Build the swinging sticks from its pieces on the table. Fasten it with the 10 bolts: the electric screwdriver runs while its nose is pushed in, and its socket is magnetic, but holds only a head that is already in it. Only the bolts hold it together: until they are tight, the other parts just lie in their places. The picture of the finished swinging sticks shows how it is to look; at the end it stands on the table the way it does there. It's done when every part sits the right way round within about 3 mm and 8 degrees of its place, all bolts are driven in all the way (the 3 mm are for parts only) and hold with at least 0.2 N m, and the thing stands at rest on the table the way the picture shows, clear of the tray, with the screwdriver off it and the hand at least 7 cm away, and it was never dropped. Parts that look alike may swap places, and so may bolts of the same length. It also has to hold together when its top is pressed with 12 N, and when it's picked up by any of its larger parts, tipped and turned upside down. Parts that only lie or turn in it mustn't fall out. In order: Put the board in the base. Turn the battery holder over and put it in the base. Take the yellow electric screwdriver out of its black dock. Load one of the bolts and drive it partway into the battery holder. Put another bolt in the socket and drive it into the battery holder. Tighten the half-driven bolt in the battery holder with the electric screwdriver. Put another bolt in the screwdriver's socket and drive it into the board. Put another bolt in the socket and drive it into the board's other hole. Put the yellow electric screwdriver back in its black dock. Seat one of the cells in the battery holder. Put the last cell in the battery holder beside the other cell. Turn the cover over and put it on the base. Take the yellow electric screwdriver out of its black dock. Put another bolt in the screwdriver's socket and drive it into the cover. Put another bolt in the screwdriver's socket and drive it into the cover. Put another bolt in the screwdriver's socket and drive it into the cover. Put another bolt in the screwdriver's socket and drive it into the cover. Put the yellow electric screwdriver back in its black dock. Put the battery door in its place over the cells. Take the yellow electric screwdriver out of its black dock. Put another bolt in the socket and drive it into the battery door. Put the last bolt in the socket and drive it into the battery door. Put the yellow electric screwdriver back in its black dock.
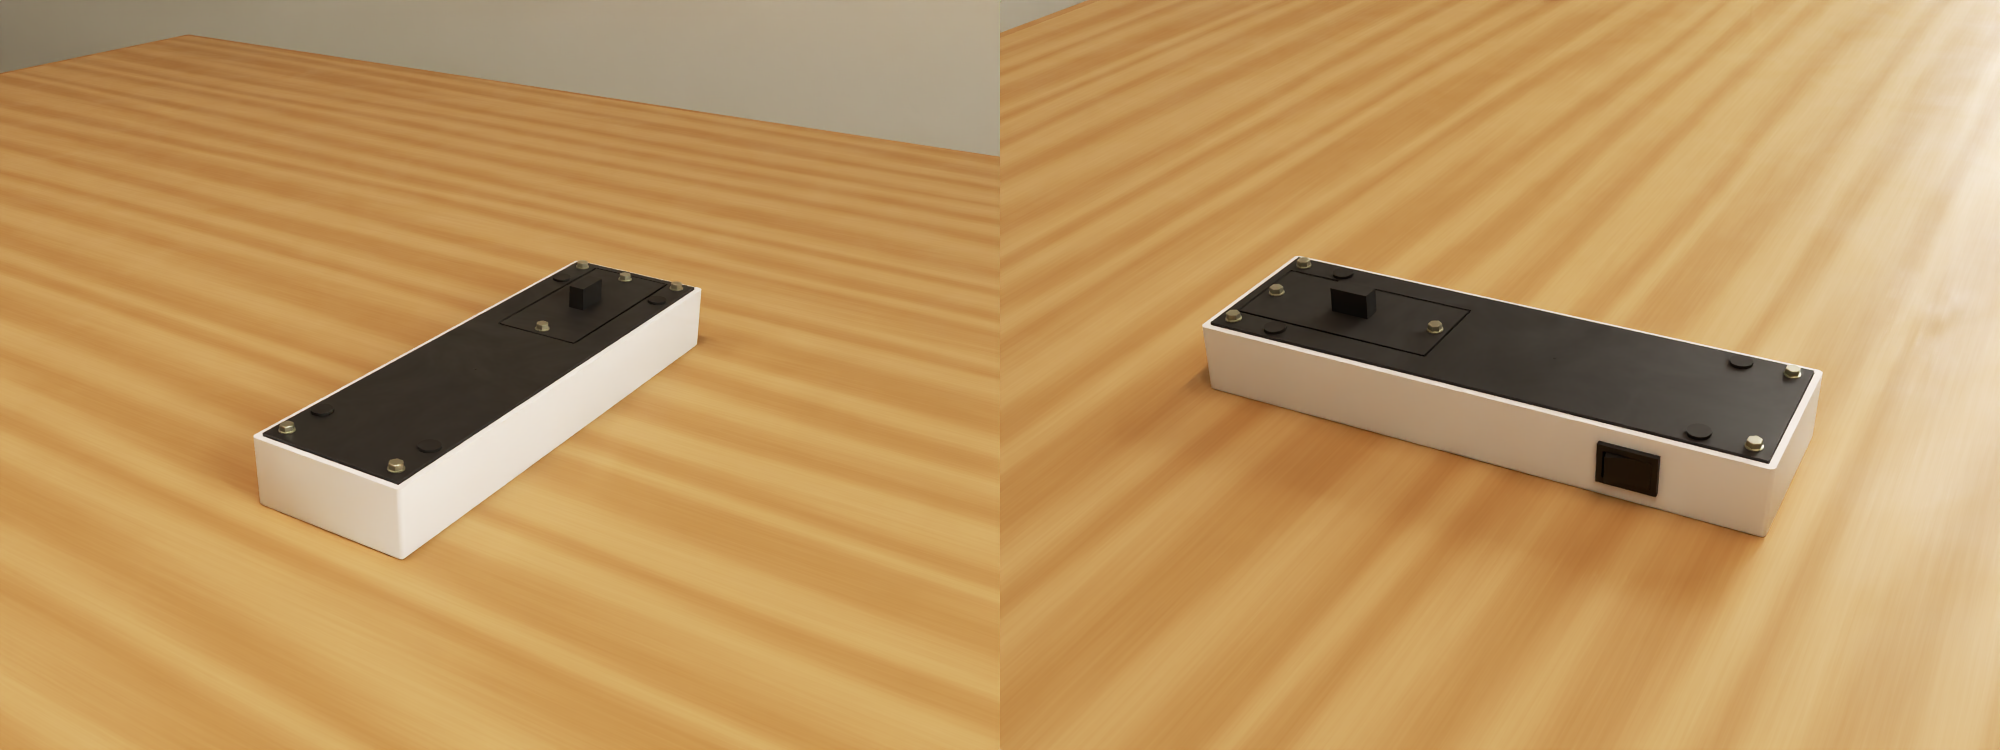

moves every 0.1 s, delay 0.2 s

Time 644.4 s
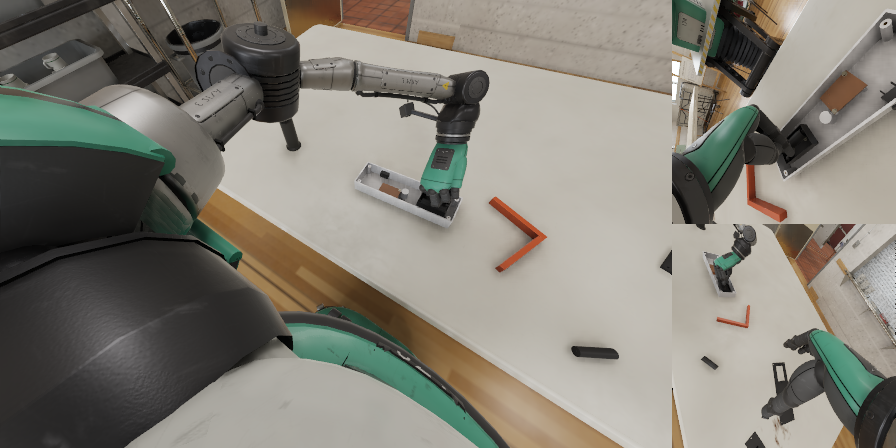C560 R632543249499600500490500599096t515488623i521602625m504606625r487606621l472605602e606552174 L548612331534594495553485583000t508444618i520466618m506452566r489458556l478458551e470540336 E535554

L499501500
L500501499
L500502499
L500501499
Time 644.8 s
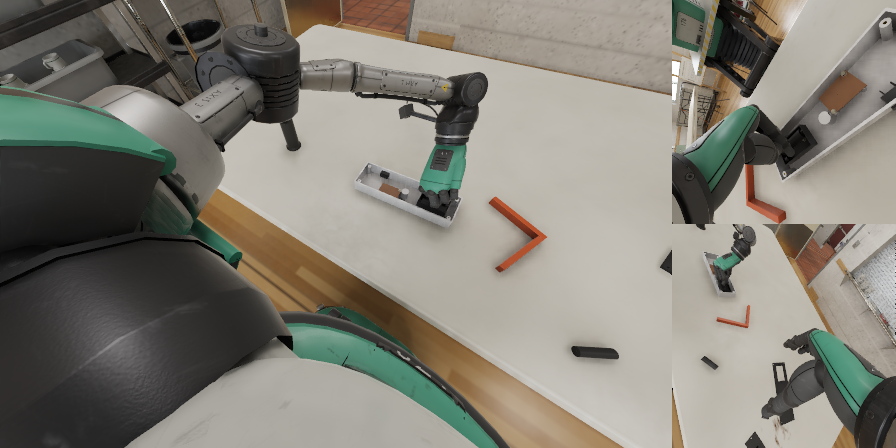C560 R632543249499600500490500599096t515488623i521602625m504606625r487606621l472604602e606552174 L548612331534594495553485583000t508444618i520466618m506452566r489458556l478458551e470540336 E535554

L499501499
L499501499
L499502499
hold
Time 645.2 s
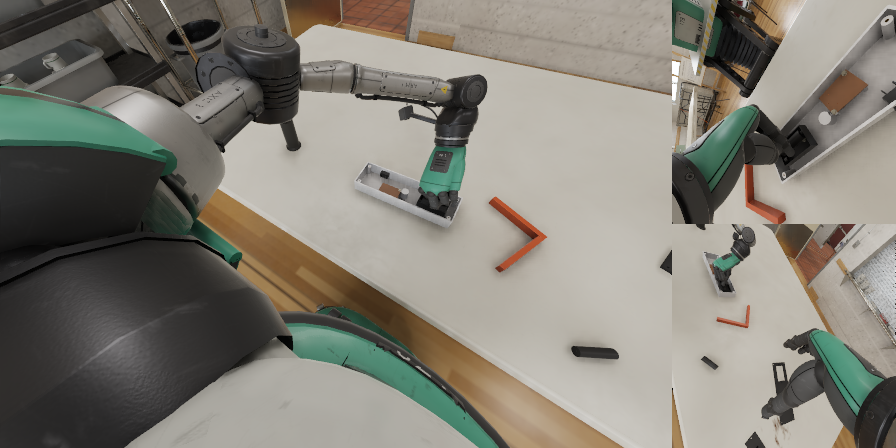C560 R632543249499600500490500599096t515488623i521602625m504606625r487606621l472605602e606552174 L548613331534594495553485583000t508444618i520466618m506452566r489458556l478458551e470540336 E535554

hold
L500502500
hold
hold
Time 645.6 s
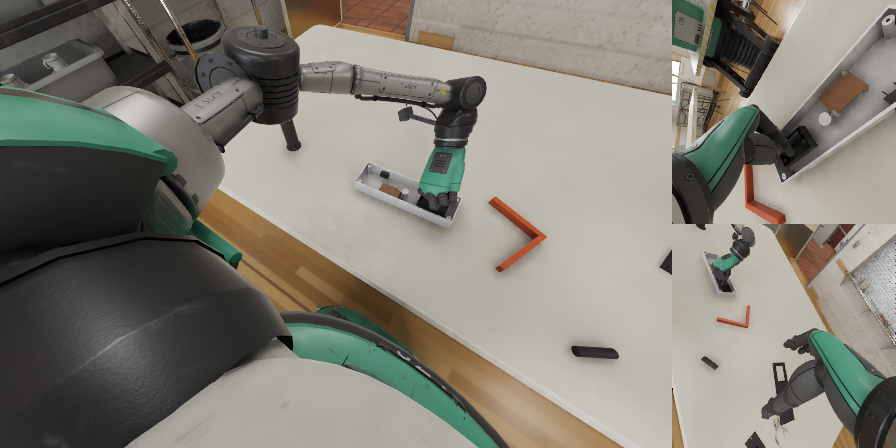C560 R635542246499600500490500600096t515488623i521602625m504606625r487606621l472604602e609551171 L551612327535594494554485583000t508444618i520466618m506452566r489458556l478458551e474539334 E535554

hold
hold
Le497515498
hold
hold
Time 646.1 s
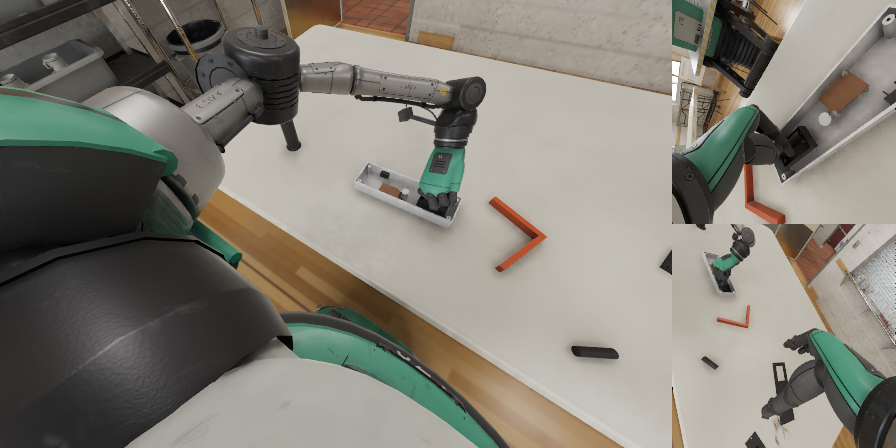C560 R635542246499600500490500600096t515488623i521602625m504606625r487606621l472604602e609551171 L551612327535594494554485583000t508443618i520466618m506452566r489458556l478458551e474539334 E535554

L500500501
hold
hold
hold
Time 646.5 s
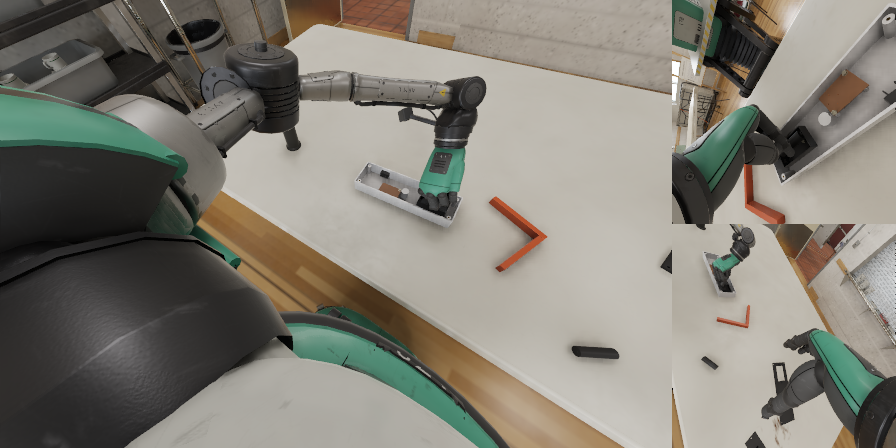C560 R632543249499600500490500599096t515488623i521602625m504606625r487606621l472604602e606552174 L547613330535594494553485583000t508443618i520466618m506452566r489458556l478458551e469544336 E535554

hold
hold
hold
hold
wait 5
